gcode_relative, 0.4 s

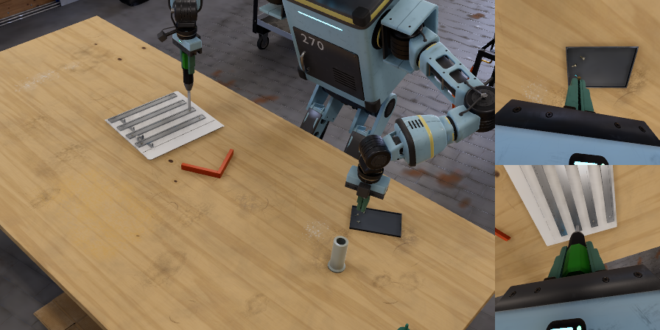R 390 -356 948, 0 0 -100, -18 -98 0, 33. L 415 400 825, -4 -4 -100, -30 95 -3, 2. Base. Camera 1605 1013 2036, -58 -51 -64, -68 73 3

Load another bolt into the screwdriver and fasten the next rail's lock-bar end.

T1 G91 G1 X6.3 Y1.3 Z33.8 A2.3 B-1.7 C2.0 S0.1
T2 G91 G1 X17.8 Y-86.3 Z17.1 A-4.0 B4.6 C9.7 S0.0
